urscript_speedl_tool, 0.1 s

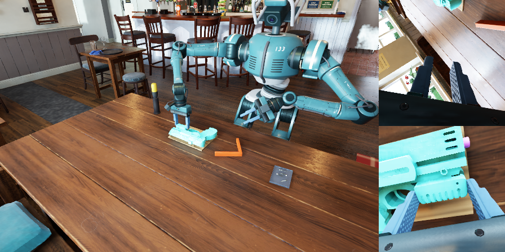R -56 622 1068, 4 100 -4, -81 5 58, 69. L 242 495 893, -90 43 -7, 38 70 -60, 26. Base. Camera 1443, -1 51 86, 100 3 0

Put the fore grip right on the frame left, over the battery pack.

speedl(in_tool([-0.001, 0.001, 0.012, 0.00, 0.00, 0.00]), a=5) # right
rq_move(118) # right
speedl(in_tool([0.000, 0.000, 0.000, 0.00, 0.00, 0.00]), a=5) # left
rq_move(195) # left
set_base([0.000, 0.000, 0.00])
